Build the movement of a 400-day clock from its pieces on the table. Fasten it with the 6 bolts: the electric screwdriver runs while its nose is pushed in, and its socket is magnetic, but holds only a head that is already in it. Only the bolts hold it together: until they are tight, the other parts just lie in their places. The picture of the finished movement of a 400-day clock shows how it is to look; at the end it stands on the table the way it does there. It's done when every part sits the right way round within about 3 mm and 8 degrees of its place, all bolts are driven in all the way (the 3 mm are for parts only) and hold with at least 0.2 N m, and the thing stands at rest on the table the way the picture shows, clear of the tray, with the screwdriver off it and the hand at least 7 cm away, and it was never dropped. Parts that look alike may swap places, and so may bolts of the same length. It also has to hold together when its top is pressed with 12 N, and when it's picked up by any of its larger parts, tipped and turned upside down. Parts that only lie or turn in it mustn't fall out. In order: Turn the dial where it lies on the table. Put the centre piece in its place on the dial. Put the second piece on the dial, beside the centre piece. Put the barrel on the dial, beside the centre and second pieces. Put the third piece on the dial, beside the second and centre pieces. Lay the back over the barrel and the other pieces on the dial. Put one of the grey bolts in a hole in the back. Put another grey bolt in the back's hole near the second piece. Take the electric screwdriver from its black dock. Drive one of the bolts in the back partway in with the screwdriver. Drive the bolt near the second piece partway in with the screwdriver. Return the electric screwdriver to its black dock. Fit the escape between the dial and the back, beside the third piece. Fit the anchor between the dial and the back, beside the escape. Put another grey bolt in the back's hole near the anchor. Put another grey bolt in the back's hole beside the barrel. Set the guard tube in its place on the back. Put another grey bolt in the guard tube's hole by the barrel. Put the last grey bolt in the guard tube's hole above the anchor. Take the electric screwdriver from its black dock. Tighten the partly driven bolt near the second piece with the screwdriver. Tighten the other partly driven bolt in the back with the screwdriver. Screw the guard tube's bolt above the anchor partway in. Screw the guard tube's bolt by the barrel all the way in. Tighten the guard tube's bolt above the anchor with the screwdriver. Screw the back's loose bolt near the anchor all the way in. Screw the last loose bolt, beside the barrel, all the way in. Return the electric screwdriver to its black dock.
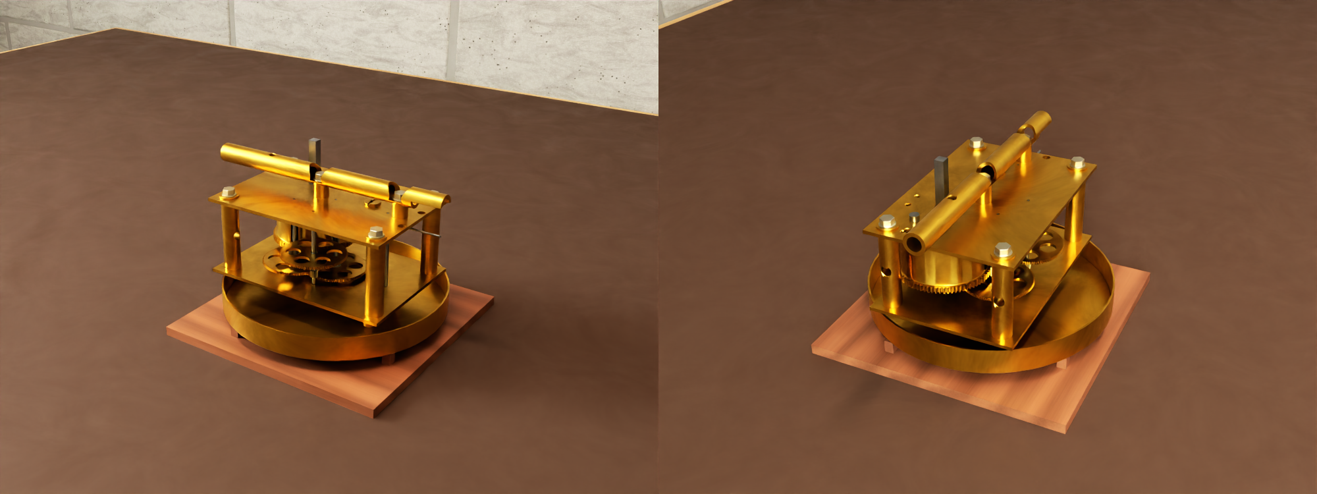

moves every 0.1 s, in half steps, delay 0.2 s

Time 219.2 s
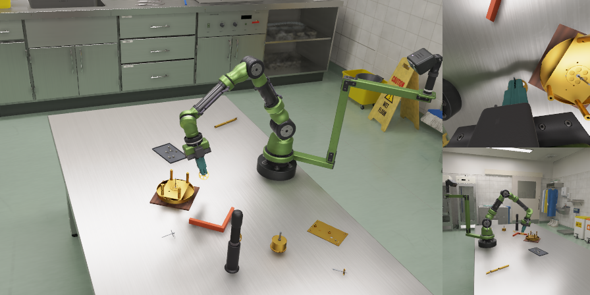C529 R501746630531594485410524464001e539647668

R517524415456528515500e510496493
R499540422469532517500
R489552443482528513500
R489554472491516506500
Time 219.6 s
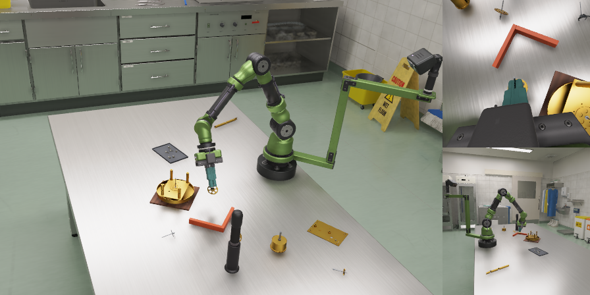C529 R508748611519583448404504472001e544644669

R493546490497506503500
R496528496
R497514500
R497510500
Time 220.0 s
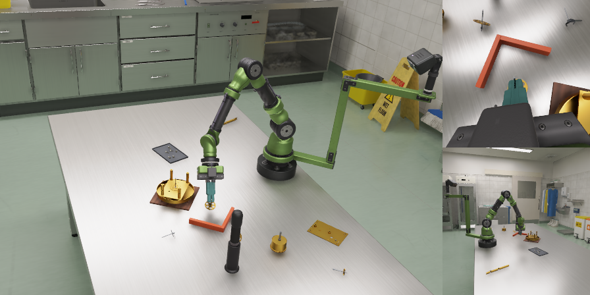C529 R507759603507579439401497485001e536649667

R499508499
hold
hold
hold
